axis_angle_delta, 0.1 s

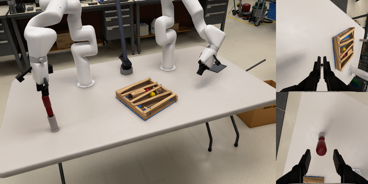R 501 -566 261, 5 -13 -99, -93 -37 0, 58. L 436 383 140, 25 -60 -76, 5 -77 63, 6. Camera 1566 -414 833, -81 26 -53, 33 94 -4

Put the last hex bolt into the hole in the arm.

left position: 1.5 -3.9 0.1; rotation: 0.05 -0.68 -0.73 23.2; gripper: 0.0
